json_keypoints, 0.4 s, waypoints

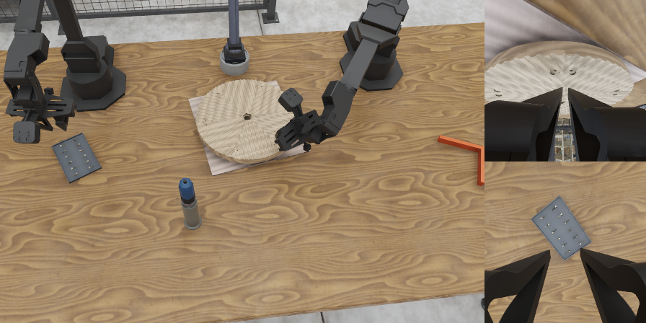R 353 -493 920, -9 2 -100, 11 99 1, 34. L 368 87 837, -47 -45 -76, 62 -78 8, 6. Camera 1031 -111 1744, -54 8 -84, 11 99 2
{"right": {"points": [363.7, -495.2, 1039.2, 350.2, -519.5, 919.3, 356.3, -465.6, 920.0]}, "left": {"points": [425.0, 140.8, 928.1, 376.3, 76.3, 838.5, 360.2, 96.8, 836.3]}}

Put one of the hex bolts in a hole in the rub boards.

{"right": {"points": [363.1, -495.2, 1039.8, 350.2, -519.4, 919.9, 356.3, -465.5, 920.7]}, "left": {"points": [425.5, 139.8, 930.8, 376.8, 76.1, 840.5, 360.6, 96.6, 838.6]}}
